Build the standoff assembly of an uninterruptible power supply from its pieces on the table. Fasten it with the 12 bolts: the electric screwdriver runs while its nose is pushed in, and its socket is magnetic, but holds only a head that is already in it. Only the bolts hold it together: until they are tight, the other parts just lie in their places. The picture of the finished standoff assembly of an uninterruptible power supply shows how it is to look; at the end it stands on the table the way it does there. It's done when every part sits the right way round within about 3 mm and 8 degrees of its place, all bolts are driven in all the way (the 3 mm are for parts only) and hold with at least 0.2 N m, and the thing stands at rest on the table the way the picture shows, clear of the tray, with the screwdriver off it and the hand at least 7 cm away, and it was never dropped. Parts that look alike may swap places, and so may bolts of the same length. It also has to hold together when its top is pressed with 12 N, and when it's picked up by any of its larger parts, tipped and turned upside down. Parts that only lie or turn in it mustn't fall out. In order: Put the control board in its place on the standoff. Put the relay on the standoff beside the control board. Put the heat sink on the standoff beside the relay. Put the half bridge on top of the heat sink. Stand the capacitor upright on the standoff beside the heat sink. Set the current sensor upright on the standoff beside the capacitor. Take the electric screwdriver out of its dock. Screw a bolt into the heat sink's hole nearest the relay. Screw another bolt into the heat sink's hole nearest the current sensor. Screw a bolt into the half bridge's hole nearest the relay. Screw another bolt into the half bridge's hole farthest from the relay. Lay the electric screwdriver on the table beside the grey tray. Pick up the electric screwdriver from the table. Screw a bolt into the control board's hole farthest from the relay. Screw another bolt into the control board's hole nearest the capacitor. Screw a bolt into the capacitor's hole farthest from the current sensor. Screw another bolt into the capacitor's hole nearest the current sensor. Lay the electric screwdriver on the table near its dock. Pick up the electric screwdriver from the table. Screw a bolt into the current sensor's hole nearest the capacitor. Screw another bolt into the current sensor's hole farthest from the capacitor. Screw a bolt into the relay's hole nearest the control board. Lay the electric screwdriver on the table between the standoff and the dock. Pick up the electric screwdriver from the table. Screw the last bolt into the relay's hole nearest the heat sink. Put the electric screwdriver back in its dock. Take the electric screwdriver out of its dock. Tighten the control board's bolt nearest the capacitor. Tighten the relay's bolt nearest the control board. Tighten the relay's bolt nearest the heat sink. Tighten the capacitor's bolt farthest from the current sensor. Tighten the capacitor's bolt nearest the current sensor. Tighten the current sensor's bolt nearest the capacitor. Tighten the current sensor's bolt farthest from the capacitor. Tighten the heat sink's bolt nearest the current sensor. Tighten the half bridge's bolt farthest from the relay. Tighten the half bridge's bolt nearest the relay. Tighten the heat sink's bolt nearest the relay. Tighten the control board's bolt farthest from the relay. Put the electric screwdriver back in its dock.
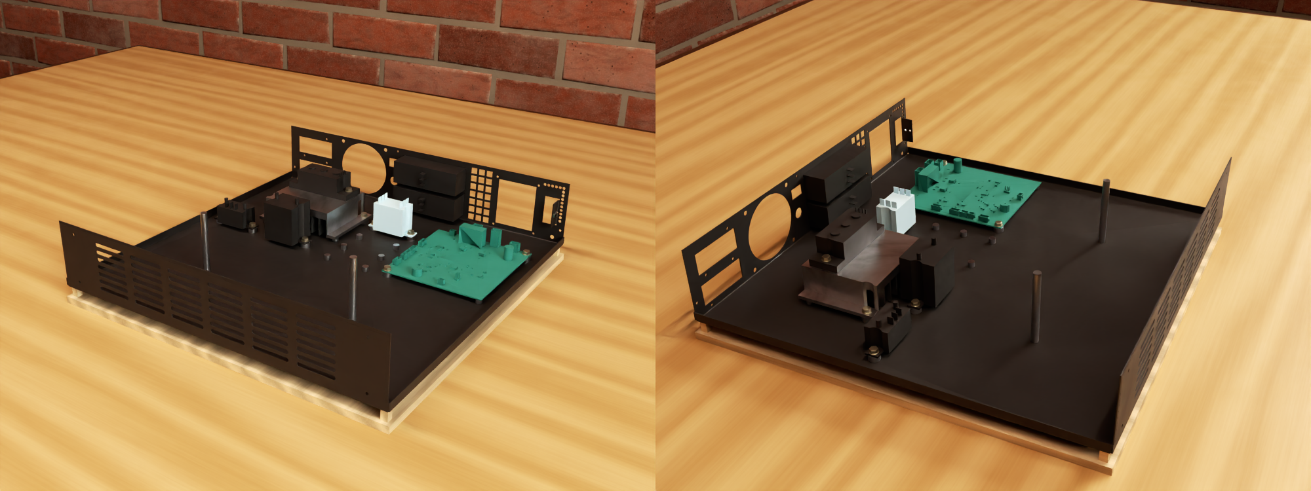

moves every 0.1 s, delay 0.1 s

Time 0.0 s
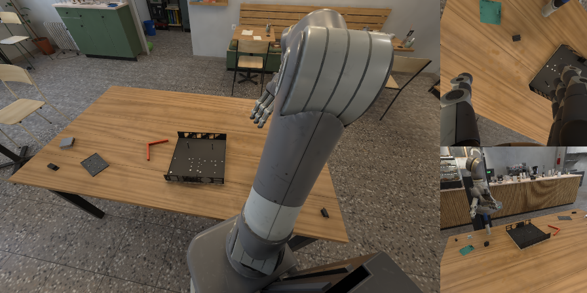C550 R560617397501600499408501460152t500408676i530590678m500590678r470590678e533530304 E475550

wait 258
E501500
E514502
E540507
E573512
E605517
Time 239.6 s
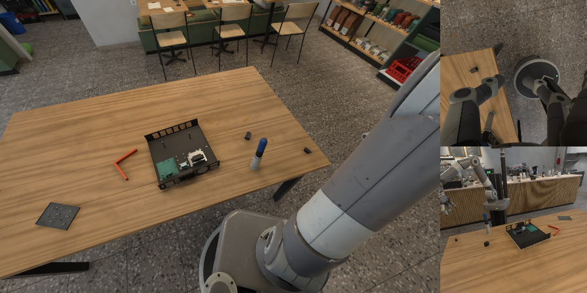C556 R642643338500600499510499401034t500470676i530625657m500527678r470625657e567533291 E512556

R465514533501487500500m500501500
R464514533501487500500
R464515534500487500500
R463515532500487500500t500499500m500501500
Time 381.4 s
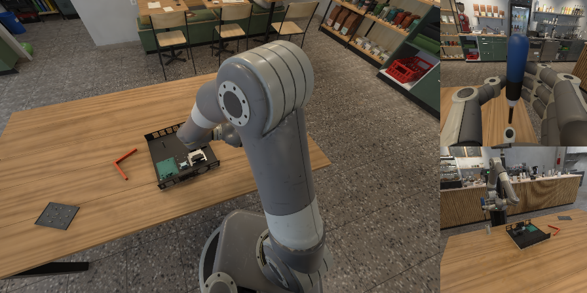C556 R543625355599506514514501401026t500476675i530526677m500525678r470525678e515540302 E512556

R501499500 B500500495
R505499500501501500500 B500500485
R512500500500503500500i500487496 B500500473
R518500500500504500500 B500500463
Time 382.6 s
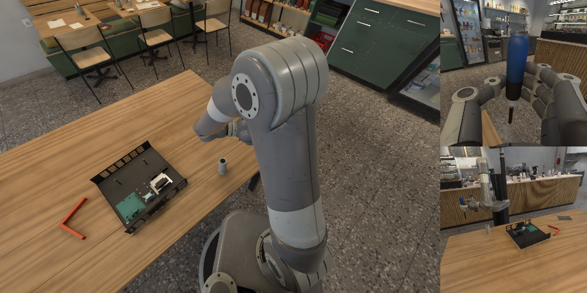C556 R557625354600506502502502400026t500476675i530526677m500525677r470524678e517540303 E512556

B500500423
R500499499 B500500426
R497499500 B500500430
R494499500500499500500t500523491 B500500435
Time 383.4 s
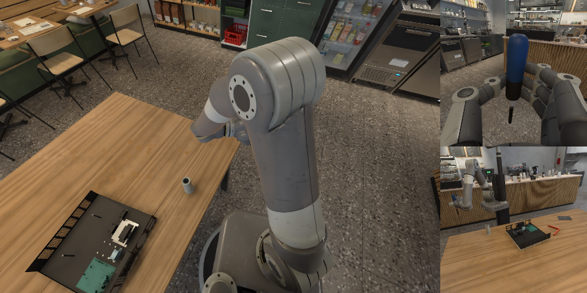C556 R554625355600506505505502400026t500476675i530526677m500525677r470524678e517540303 E512556

R484500501500496500500 B500500480
R482499501500496500500
R482499500500496500500 B495500498
R485499499500496500500r500486496 B485500501
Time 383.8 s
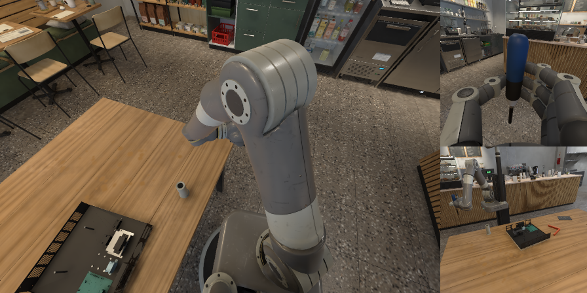C556 R546625355599506511511502401026t500476675i530525677m500525677r470524678e515540302 E512556

R491499498 B472500501
R495499498 B460500501
R498499499500499500500 B451500500
B444500500
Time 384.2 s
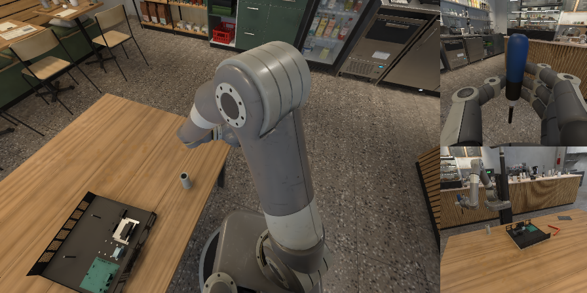C556 R543625355599506514514501401026t500476675i530525677m500525677r470524678e514540304 E512556

B439500500
B437500500
B439500500
B443500500
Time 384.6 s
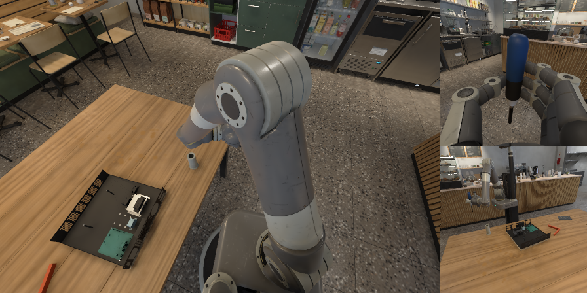C556 R543625355599506514514502401026t500476675i530525677m500525677r470524678e514540301 E512556

B448500500
B457500500
B468500500
B481500500
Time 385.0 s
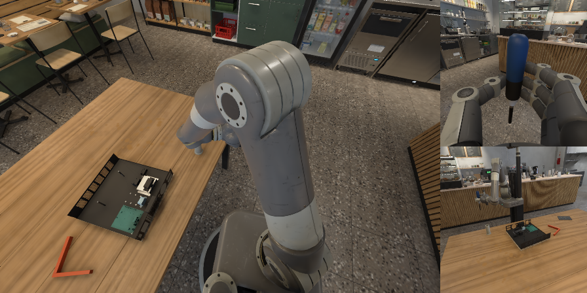C556 R543625356599506515515502401026t500476675i530525677m500525677r470524678e514540302 E512556

B492500501
R499500501e503501502 B499500504
R497500500500499500500 B501500510
R494499500 B501500517
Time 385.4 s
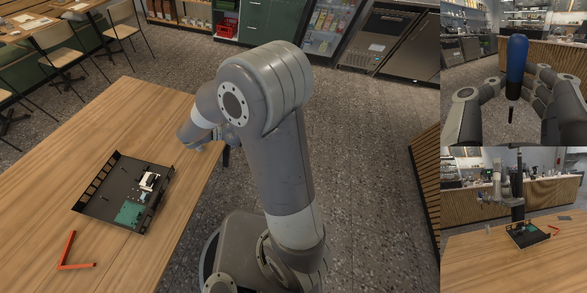C556 R542625355599507515515501401026t500476675i530525677m500525677r470524678e514540301 E512556

R490499499500498500500 B500500523
R489499499500497500500 B500500528
R490499499500497500500 B500500534
R489499499500497500500 B500500541
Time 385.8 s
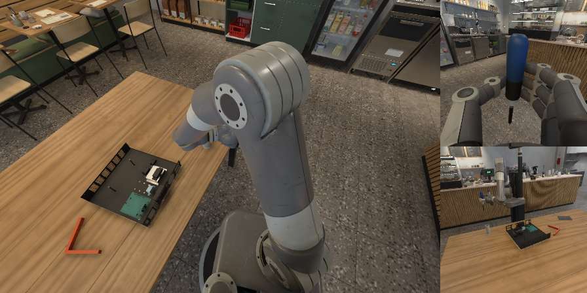C556 R538625355598507519518501402026t500476675i530525677m500525677r470524678e514540301 E512556

R489500499500497500500 B500500547
R489500499 B500500552
R491499499500498500500 B500500556
R492499499500497500500 B500500561
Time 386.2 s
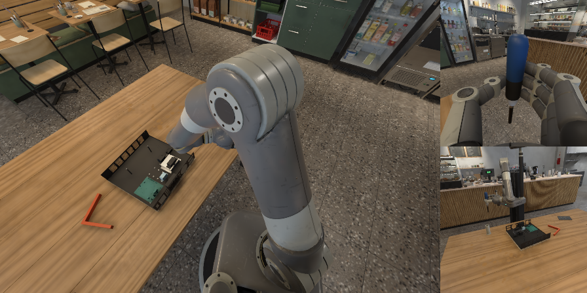C556 R534625355597507522522501402026t500476675i530525677m500525677r470524678e513541300 E512556

R492499498 B500500565
R492499499500498500500 B500500569
R493500499500498499500 B500500573
R494499499501498499500 B500500576
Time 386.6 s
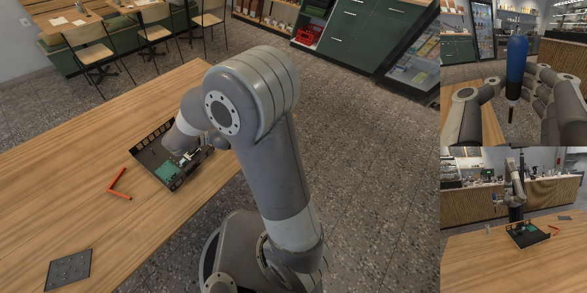C556 R530625355596507525525501403026t500476675i530525677m500525677r470524678e512541300 E512556

R494499499501498500500 B500500578
R495499499m500487496 B500500580
R496499499500499500500 B500500582
R497499499 B500500583
